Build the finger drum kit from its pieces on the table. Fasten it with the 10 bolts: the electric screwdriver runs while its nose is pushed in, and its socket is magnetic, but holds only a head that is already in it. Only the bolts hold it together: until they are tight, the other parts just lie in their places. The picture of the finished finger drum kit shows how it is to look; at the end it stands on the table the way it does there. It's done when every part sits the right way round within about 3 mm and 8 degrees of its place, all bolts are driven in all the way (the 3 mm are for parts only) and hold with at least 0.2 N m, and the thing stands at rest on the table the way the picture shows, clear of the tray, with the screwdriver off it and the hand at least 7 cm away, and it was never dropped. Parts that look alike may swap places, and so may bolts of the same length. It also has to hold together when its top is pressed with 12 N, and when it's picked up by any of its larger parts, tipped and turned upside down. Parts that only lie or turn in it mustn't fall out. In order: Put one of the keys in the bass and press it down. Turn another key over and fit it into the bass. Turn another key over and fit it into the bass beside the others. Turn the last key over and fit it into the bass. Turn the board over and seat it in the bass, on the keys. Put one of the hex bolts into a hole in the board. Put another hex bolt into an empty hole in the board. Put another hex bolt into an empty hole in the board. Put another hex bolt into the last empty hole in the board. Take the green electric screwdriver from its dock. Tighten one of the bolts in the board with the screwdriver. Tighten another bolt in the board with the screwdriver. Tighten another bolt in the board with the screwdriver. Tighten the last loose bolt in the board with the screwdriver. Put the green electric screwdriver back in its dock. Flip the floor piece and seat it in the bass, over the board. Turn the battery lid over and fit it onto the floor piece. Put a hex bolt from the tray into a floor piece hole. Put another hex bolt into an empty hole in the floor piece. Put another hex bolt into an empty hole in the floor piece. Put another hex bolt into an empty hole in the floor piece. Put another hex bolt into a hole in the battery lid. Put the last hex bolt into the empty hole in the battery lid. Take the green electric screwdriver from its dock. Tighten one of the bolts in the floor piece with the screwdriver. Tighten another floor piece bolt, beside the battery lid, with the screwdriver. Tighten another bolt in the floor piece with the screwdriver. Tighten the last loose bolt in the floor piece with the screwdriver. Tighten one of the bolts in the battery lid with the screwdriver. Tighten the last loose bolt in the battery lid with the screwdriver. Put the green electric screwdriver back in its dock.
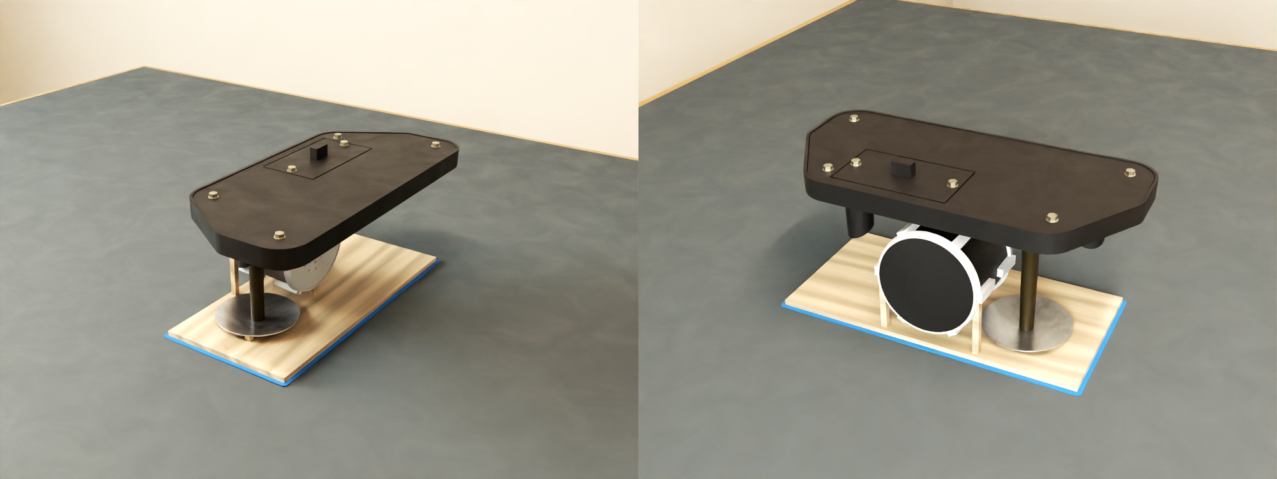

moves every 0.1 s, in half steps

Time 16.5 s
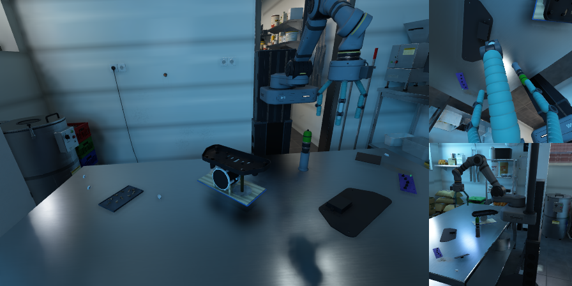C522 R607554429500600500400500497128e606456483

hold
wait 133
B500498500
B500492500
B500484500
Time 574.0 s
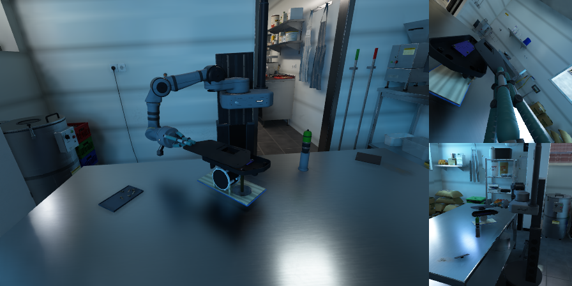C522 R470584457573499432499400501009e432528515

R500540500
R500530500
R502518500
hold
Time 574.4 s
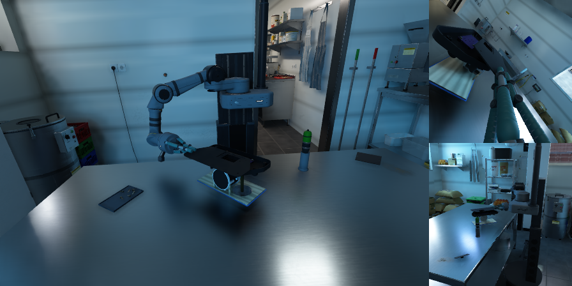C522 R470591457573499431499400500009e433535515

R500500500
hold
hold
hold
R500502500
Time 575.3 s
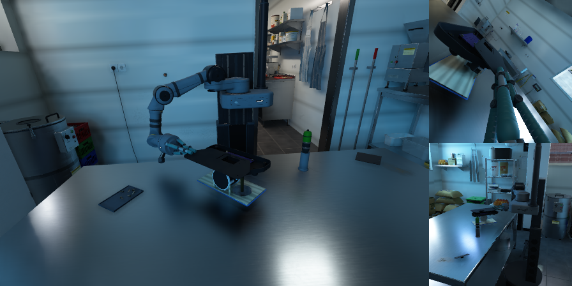C522 R470592457572500431500400500009e433536515

R500506500
R500506500
R500506500
R500500500
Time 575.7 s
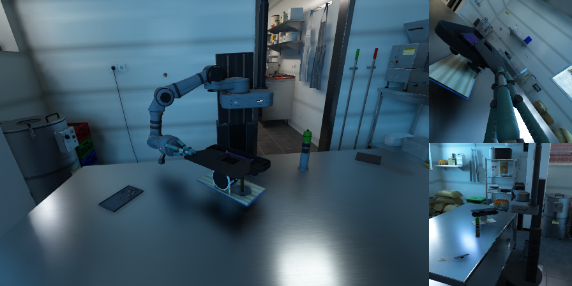C522 R470593457572498431499400501009e434539515

hold
hold
hold
hold
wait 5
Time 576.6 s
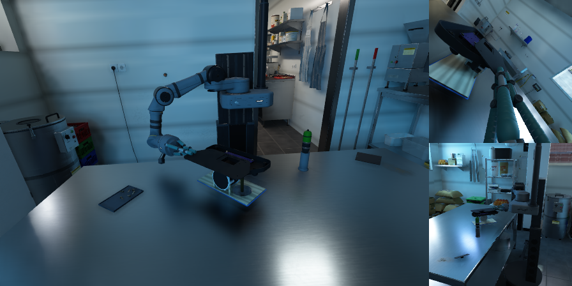C522 R470593457572499431499400500009e433538515

R500500500500500500521
hold
hold
hold
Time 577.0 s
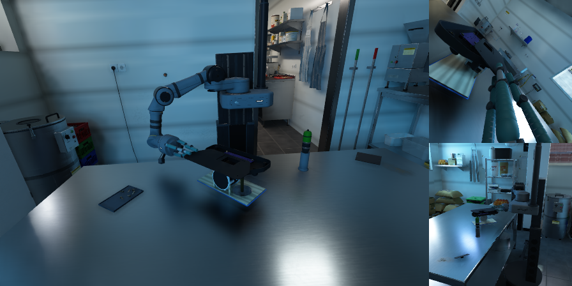C522 R470593457572499431499400500030e433538515

hold
hold
R500498502
R495496507
R486498513
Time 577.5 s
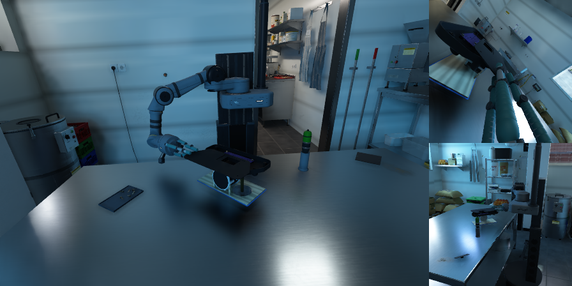C522 R470593458572499431499400500030e433537516

R481500518
R479500520
R474498523
R469494528500500502500
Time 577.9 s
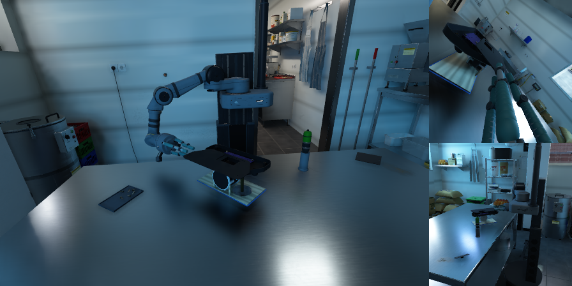C522 R465593462572499431499400500030e431538520

R474480525500492510500
R486460513498482523500
R507462495495468538500
R524478479491456549500
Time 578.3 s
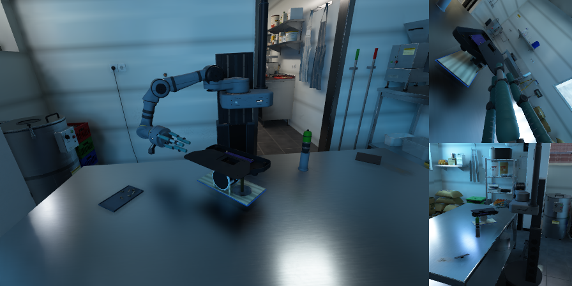C522 R462586465580511440516401503030e429526519

R533490471490448553500
R533494469488446553500
R531494470486446554500
R531496470486446552540
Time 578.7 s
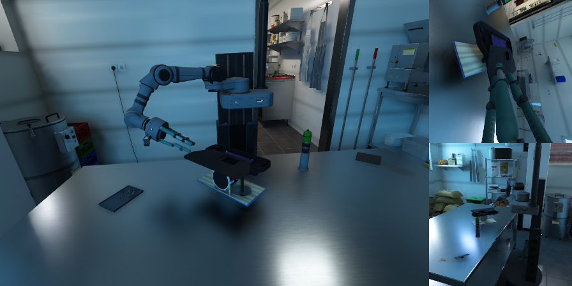C522 R468584459586542472549416525030e439510501

R531496470483446550540
R528498468483444550540
R528496468481442550540
R530496466481442549540
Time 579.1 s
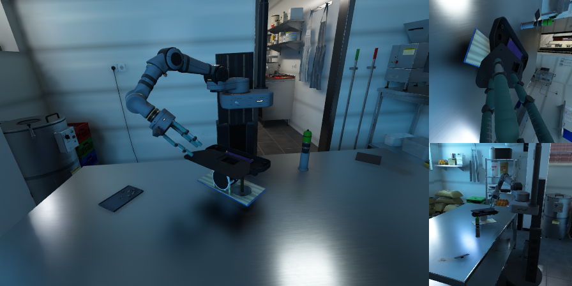C522 R475584452570572499559444558056e455494486

R532496463481440547540
R533496459478436545540
R532496455478434545540
R536496452478434543539e596454479
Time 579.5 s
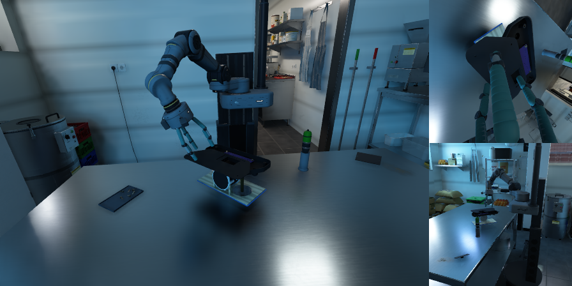C522 R482583443538592511537474589092e476481477

R539494448475434539500
R542494445475432538500
R547496440476436533500
R547500440479444529500
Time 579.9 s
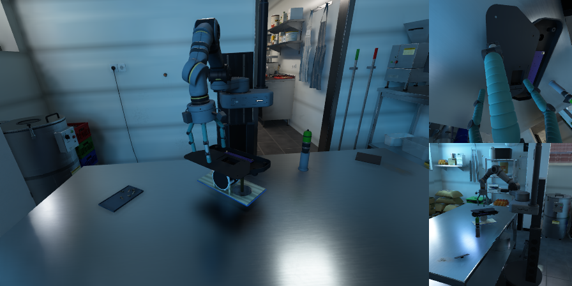C522 R491582431506600504492497600122e496474475

R534508455485460519500
R521518471491480508500
R509518486496492503500
hold
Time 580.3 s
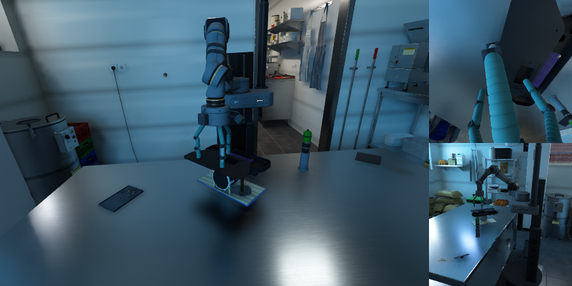C522 R496585424496600497472502596122e503474472

hold
hold
hold
hold
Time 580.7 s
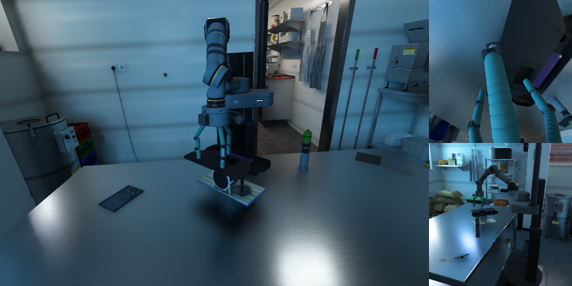C522 R497585424496600497472502596122e503474472

hold
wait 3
R500502500
R500506500
R500508500
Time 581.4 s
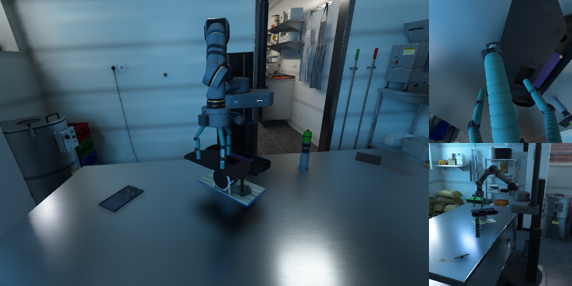C522 R497586424496600497472502596122e503475472

R500510500
R500510500
R498510500
R498510500
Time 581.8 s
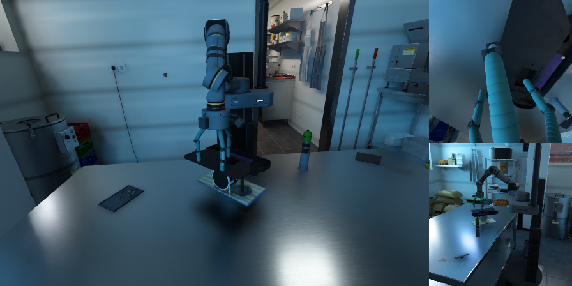C522 R496588424496600497472502596122e503476471

R500512500
R500512500
R500510500
R500510500
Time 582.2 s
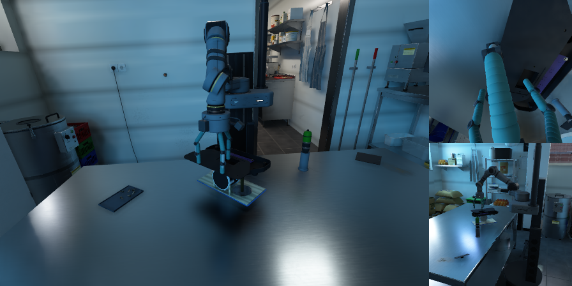C522 R496590424496600497472502596122e503477470

R500510500
R500508500
R500508500
R500508500
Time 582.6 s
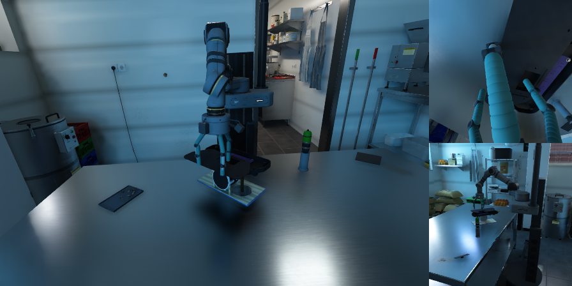C522 R496592424496600497472502596122e503478469

R500508500
R500506500
R500506500
R500508500
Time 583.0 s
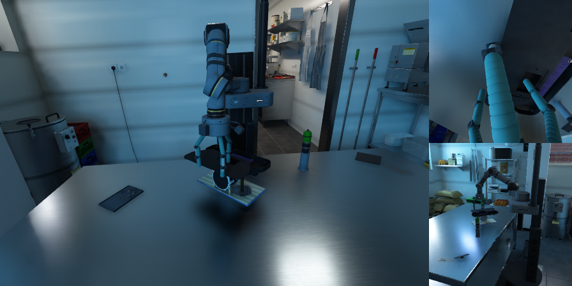C522 R496594424496600497472502596122e503479469

hold
hold
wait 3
R500500500500500500492
R500496502
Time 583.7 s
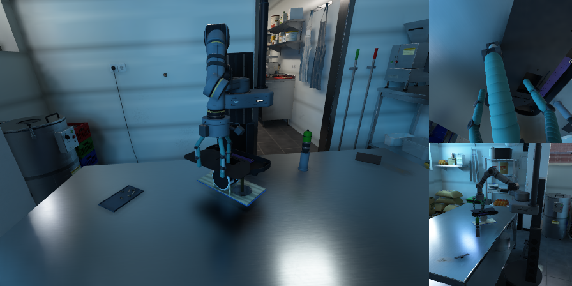C522 R496594424496600497472502596122e503480469

R500492502
hold
R500498500500500500486
hold
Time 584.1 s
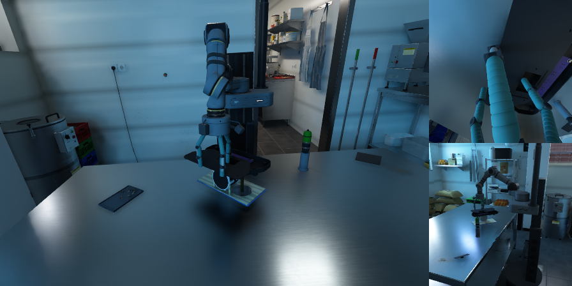C522 R496593424496600496472502596110e503479469

R500498500
hold
hold
R500498502500500500490
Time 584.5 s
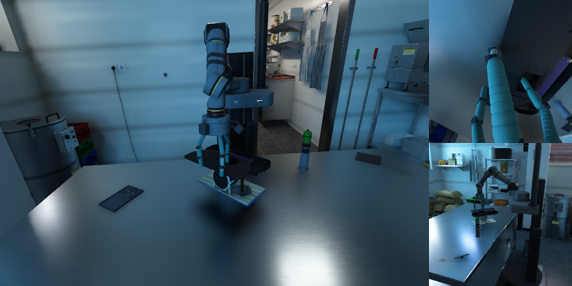C522 R496593424496600496472502596108e503479469

hold
R502500500
hold
hold
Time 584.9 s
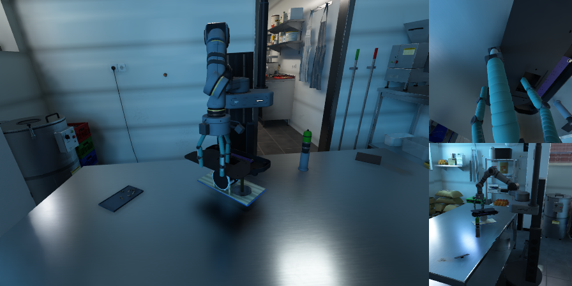C522 R497593424496600496472502596108e503479469

hold
hold
R500498500
R501486504500494498500
R503470507502488500500
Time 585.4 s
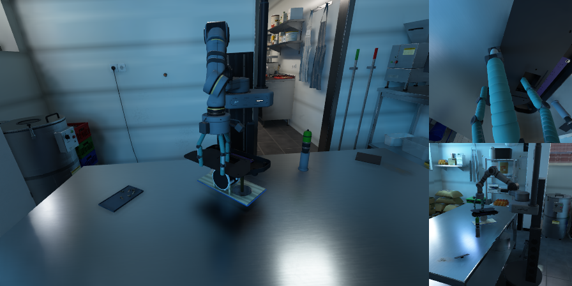C522 R497591424497600496469503595108e503478470

R507468517504462499500
R515478524504430499500
R516488528506414499500
R515492526506410501500
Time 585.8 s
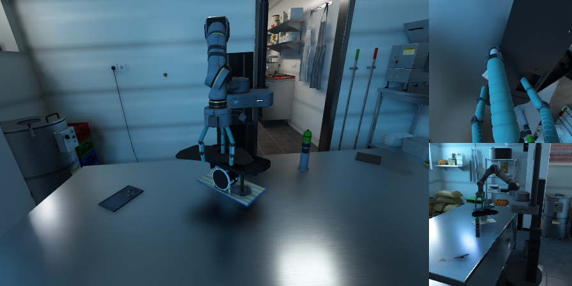C522 R499587429498600498425500566108e503473474

R515496526506410499500
R515496526506410499500
R513498524506412497500
R512498522504412497500
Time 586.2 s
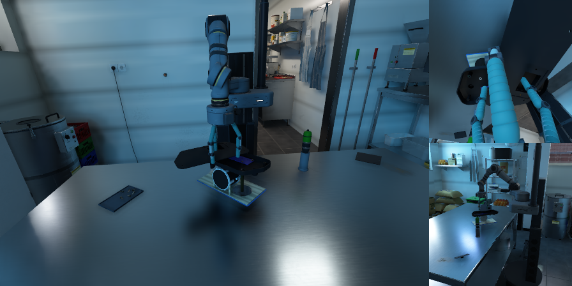C522 R503586435500600500400500503108e504471477

R512498522504410497500e499500515
R512498522504410497500
R513498524501410496500
R514498522501410496500
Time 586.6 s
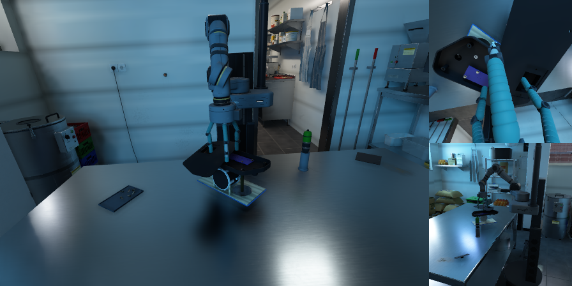C522 R506586440502600501422503437108e504471480

R513500524501410496500
R515500524501412496500
R515498526499410496500
R516498528499412496500
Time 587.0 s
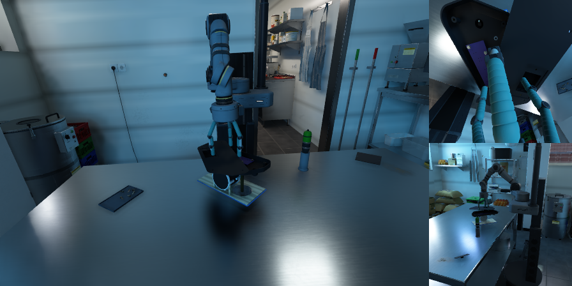C522 R509586445504600503480504402108e504469482

R516500530499416494500
R516502528499424494500
R510502518499452496500
R503500507500482500500
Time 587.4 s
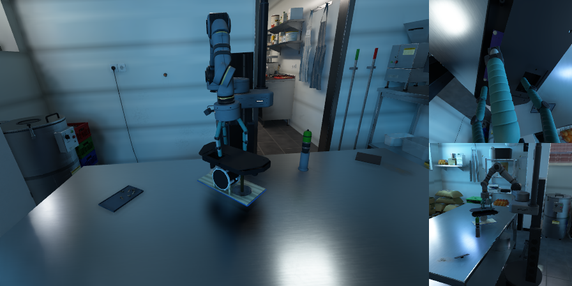C522 R512587450506600505526503403108e505468485

hold
hold
hold
hold
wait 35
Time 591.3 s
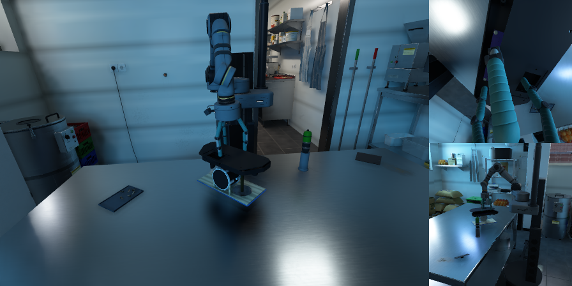C522 R512587450505600505526504403108e505468485

R504498509
R507498523500500498500
R508500533502500498500
R511500537
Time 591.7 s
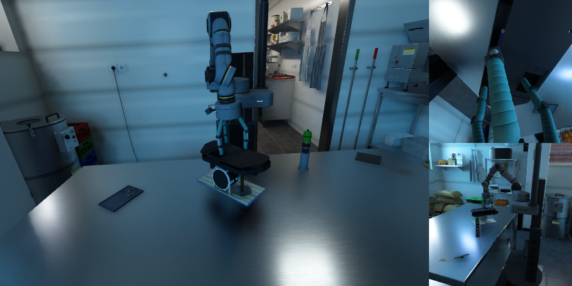C522 R513587455506600506526504403108e505467487

R510506533502498498500
R508514529504498497500
R503518518504500497500
R501520506502500498500
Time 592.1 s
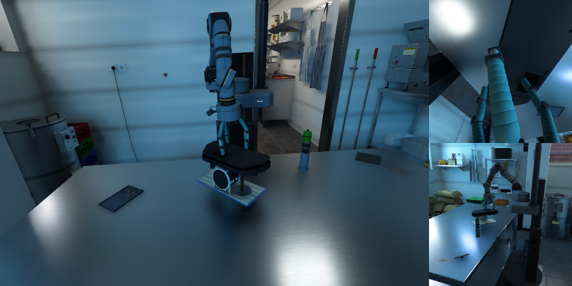C522 R515590460508599508527505404108e506467487

R500514502
hold
hold
hold
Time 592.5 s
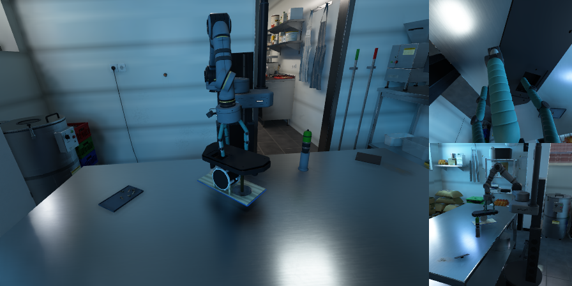C522 R515591460508599508527505404108e505468486

hold
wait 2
R500502500
R500504498
R502504498
